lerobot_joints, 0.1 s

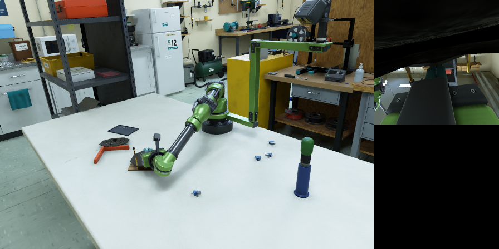R joints -41 83 -38 47 -72 133 -104, 465 51 54, -25 -95 -20, 97 -25 0, 6. Camera 946 965 590, -56 -73 -38, -77 63 -6
{"j1.pos": -40.8, "j2.pos": 83.0, "j3.pos": -37.7, "j4.pos": 47.0, "j5.pos": -72.1, "j6.pos": 132.6, "j7.pos": -103.7, "grip.pos": 7}

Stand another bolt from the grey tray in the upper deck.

{"j1.pos": -40.6, "j2.pos": 83.4, "j3.pos": -37.7, "j4.pos": 46.5, "j5.pos": -72.1, "j6.pos": 132.7, "j7.pos": -103.7, "grip.pos": 4}
